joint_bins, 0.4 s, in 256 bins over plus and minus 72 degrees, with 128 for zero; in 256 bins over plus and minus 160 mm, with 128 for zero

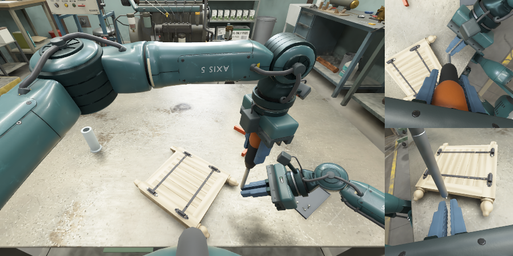R joints 12 59 -34 112 -77 50 -65, 382 -155 101, 15 82 -55, 98 -17 0, 7. L joints 100 -9 -88 77 -81 92 12, 383 -141 274, 0 0 -100, -97 -26 0, 37. Torso joints 402. Base. Head 0 41. Camera 114 0 578, 75 0 -66, 0 -100 0

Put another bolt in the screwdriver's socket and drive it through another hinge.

127 130 129 129 130 128 128 20 128 128 128 127 128 128 126 63 128 128 128 128 128 128
